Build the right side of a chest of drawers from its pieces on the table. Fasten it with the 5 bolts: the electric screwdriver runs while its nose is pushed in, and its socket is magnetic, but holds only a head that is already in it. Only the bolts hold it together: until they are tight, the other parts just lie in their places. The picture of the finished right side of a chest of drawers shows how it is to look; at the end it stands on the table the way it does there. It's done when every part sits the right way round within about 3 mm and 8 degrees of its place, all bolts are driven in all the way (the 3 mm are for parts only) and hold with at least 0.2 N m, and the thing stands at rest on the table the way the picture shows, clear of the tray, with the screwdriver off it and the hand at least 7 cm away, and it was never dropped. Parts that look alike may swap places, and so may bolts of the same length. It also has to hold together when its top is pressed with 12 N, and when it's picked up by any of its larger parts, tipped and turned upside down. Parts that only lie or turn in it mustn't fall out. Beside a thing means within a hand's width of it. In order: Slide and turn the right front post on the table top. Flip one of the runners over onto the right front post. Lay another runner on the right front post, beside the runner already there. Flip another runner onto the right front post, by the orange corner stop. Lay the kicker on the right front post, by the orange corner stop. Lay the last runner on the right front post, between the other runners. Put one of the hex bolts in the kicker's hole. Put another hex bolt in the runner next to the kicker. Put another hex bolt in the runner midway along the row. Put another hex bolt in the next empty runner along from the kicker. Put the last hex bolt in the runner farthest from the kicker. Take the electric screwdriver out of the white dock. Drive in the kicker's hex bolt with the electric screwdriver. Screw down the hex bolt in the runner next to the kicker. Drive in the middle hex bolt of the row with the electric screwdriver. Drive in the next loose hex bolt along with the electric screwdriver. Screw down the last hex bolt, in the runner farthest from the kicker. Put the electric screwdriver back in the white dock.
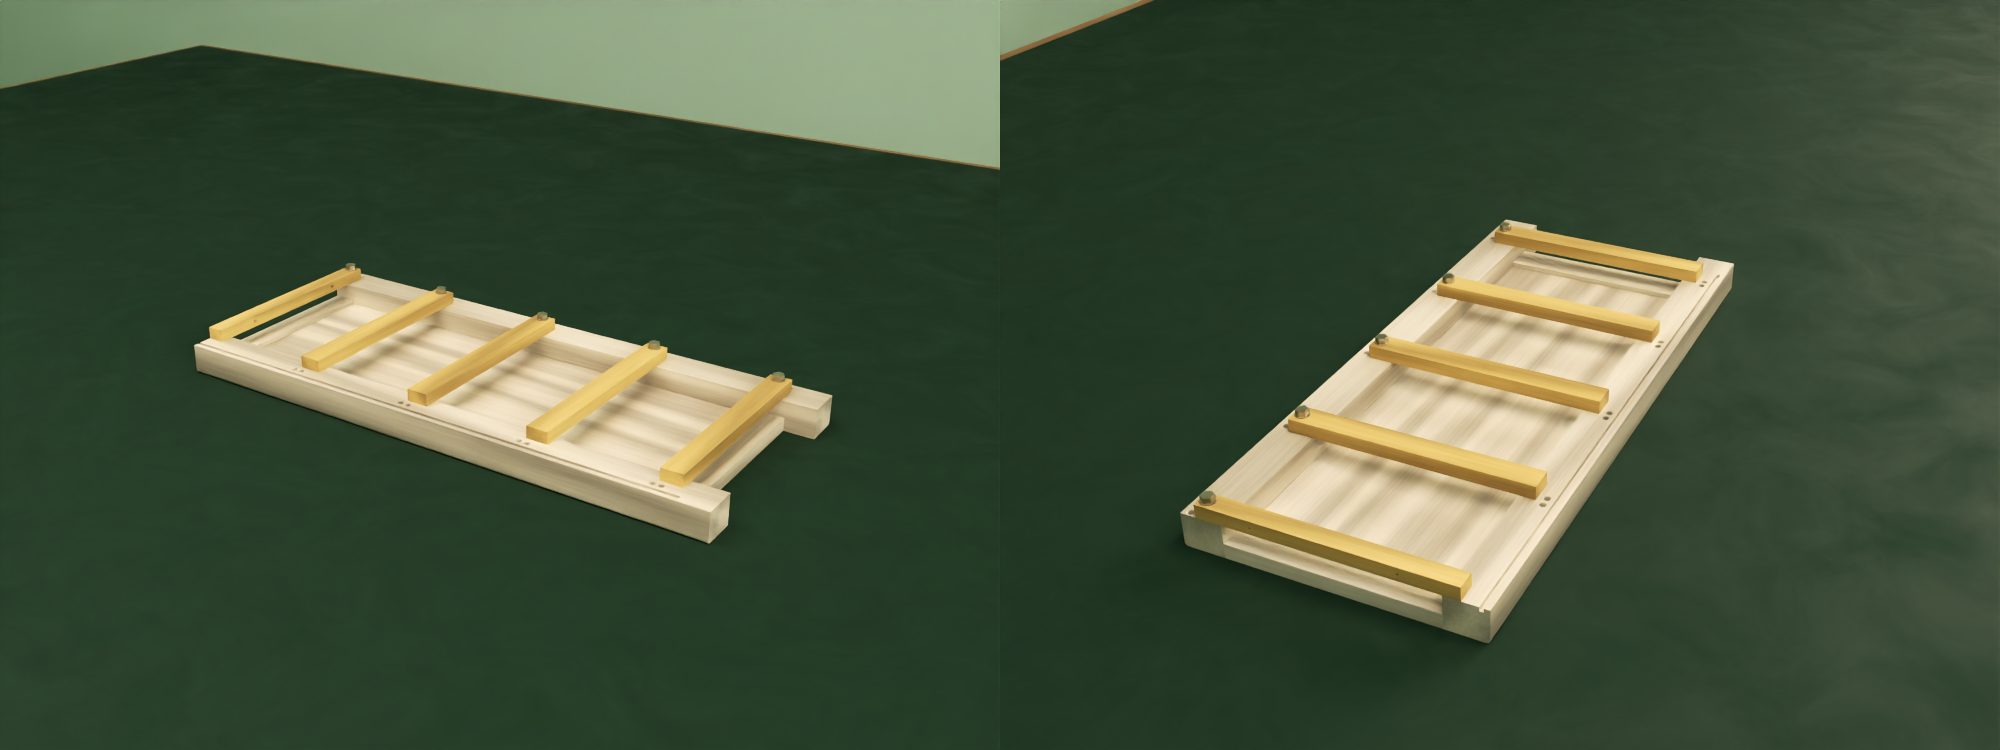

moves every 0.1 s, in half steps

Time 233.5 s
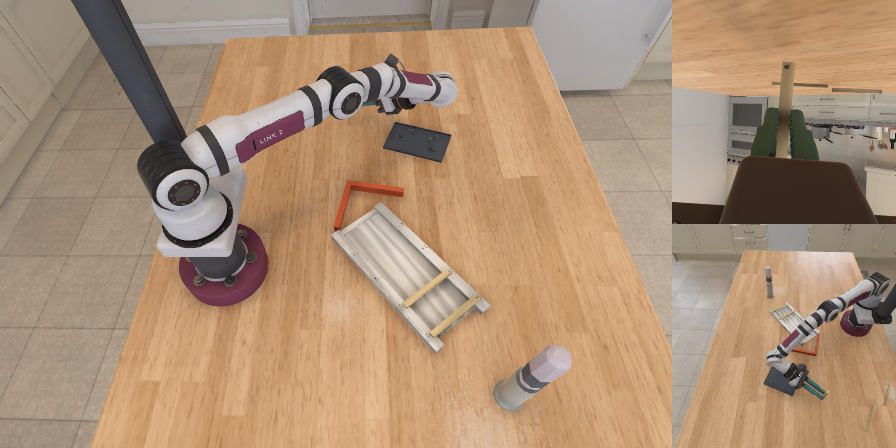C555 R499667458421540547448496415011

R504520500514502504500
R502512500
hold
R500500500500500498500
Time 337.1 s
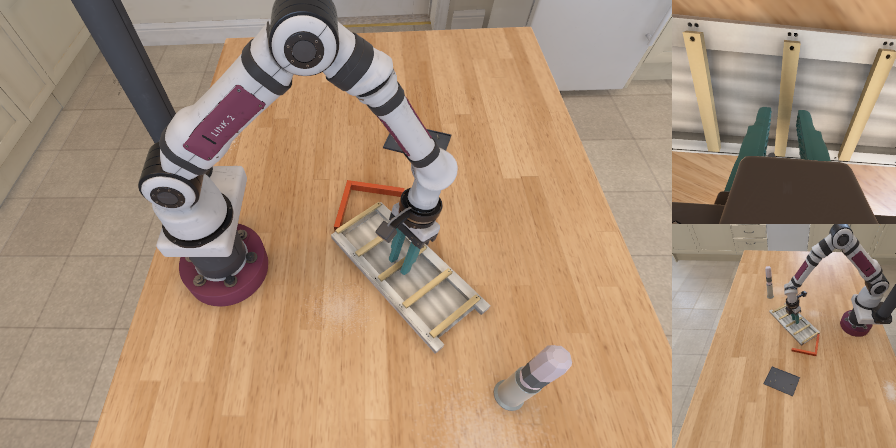C555 R521678347485598490558501418024

hold
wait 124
R500492500
R500474500
R506462514504500498500
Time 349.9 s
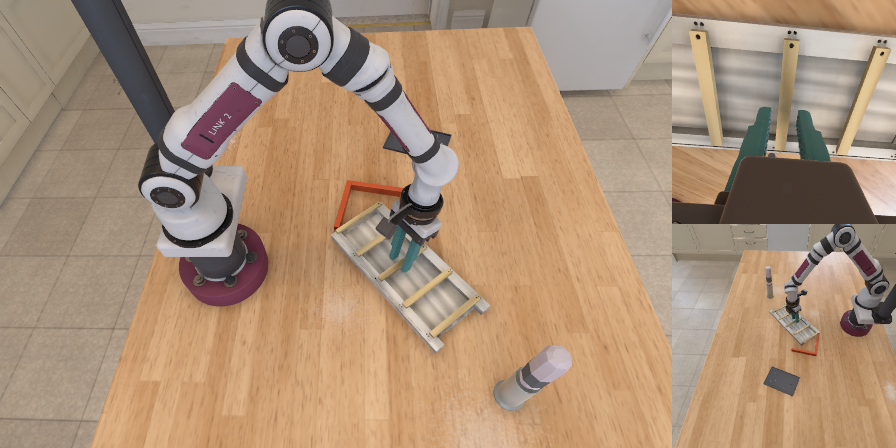C555 R521675347485598490558501418024

R516464544516498492500
R526472572524494488503
R531484588528490486500
R535494596528488484496
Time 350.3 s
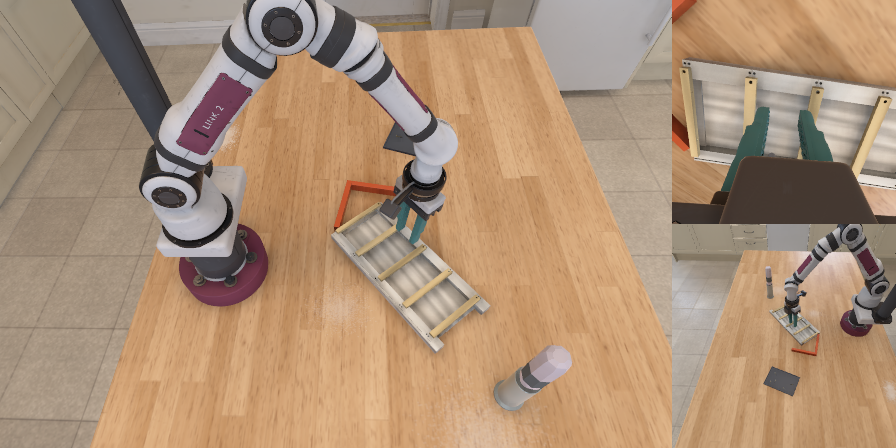C555 R526669362494600506562508422027

R535496598526488484500
R533496600524486484491
R533498600522484484500
R533498600520484482500
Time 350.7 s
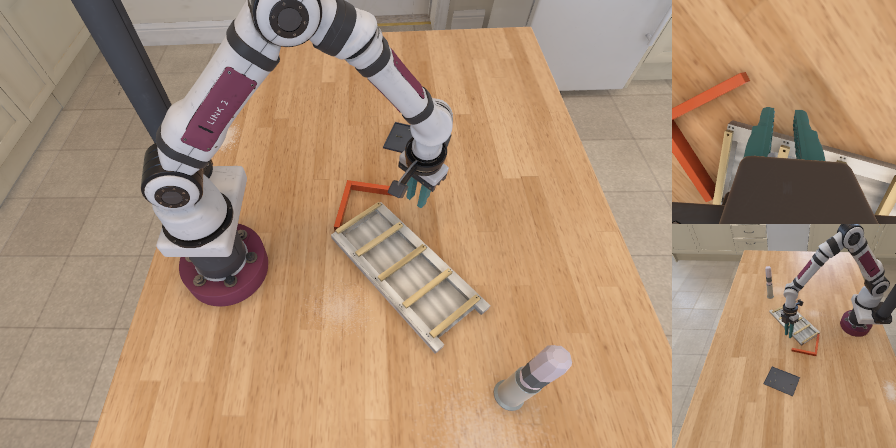C555 R533669382503598520571512431018

R531500600520486482500
R531502600518486482500
R533502598518486482500
R533502598518486482497
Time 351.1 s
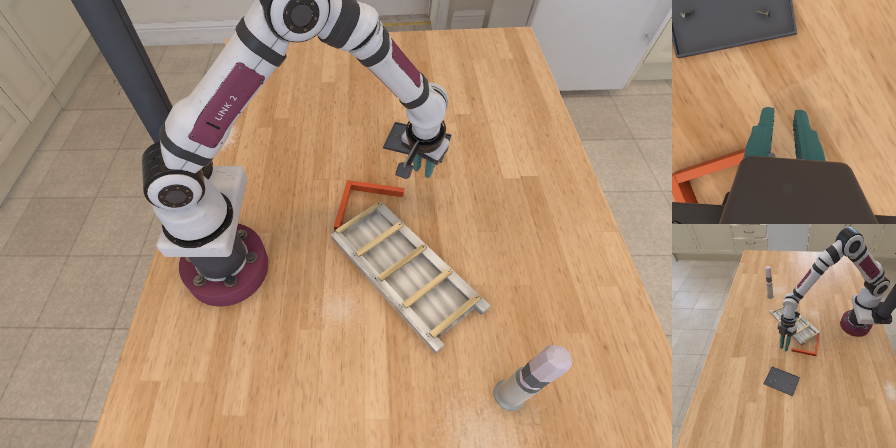C555 R539669402512594532579510439018

R533504600516488482500
R531506602516490482500
R529508600516490482500
R527508596514492482500
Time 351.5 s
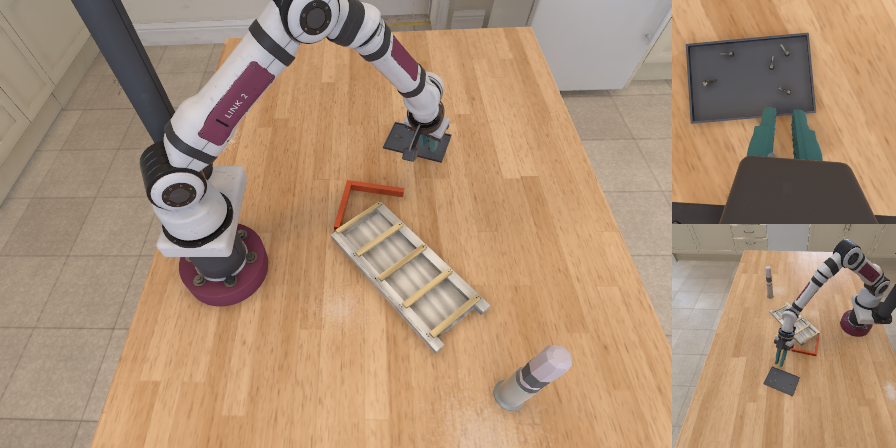C555 R545671422520588542584506446015

R525508584512494482500
R520508568510496484500
R514510548
R508512530
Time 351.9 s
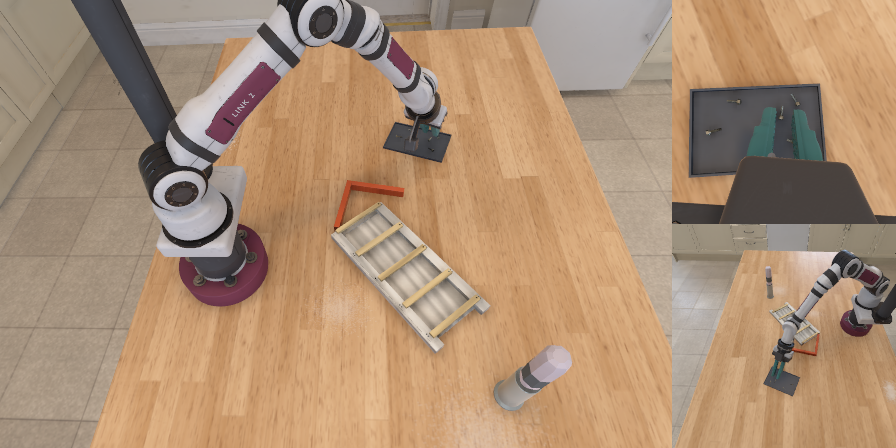C555 R548673434526584547586502449015

R504506514502500498500
R502502506
hold
hold
hold
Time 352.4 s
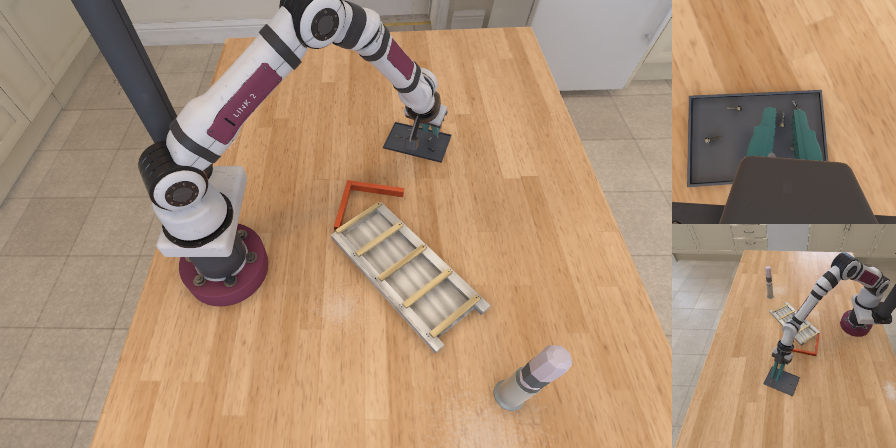C555 R549674436527584547586502449015

hold
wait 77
R500506500500502500500
R500516498500504500500
R500522498500506500500
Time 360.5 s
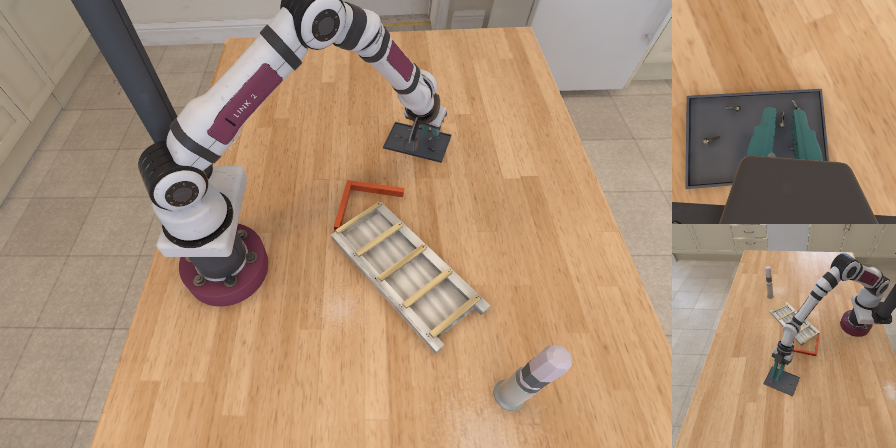C555 R549675436527584547585502448015

R500526500
R500526500
R500520502
R500512502
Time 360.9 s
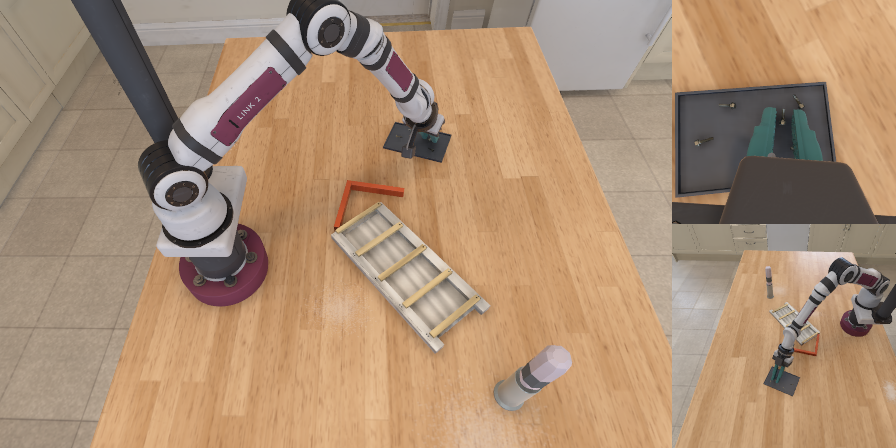C555 R549680436528584547584502446015

hold
hold
hold
R500502500500500500485
hold
